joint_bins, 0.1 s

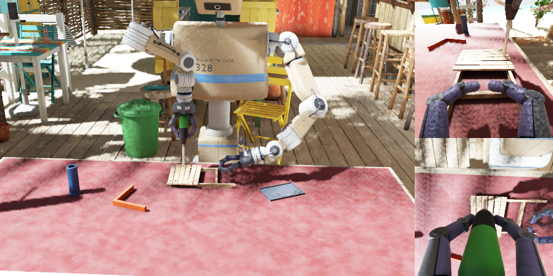R joints 108 8 -117 129 -63 0 117, 257 -138 164, 1 -4 -100, 0 100 -4, 28, tips 0 -22 146, 0 22 146. L joints 29 27 -60 76 -40 19 107, 326 8 55, 2 -94 -35, -100 -3 0, 12, tips 0 14 130, 0 -14 130. Torso joints 540. Base. Camera 1936 50 828, -93 -5 -37, -5 100 0

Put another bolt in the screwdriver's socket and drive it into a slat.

128 128 128 128 128 128 128 26 128 128 128 128 128 128 128 128 128 128 128 128 128 24 128 128 128 128 128 128 128 128 128 128
